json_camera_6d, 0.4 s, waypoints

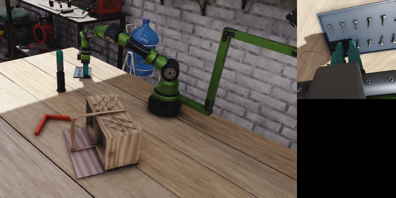R -370 -159 1598, -12 87 48, -15 -49 86, 12. Camera 708, 12 -87 -49
{"arm": {"position": [-0.370, -0.159, 1.598], "rotation": [-0.982, -0.029, -0.186, -0.148, -0.494, 0.857], "gripper": 0.012}}

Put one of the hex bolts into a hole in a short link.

{"arm": {"position": [-0.371, -0.151, 1.603], "rotation": [-0.981, -0.032, -0.193, -0.152, -0.497, 0.855], "gripper": 0.012}}
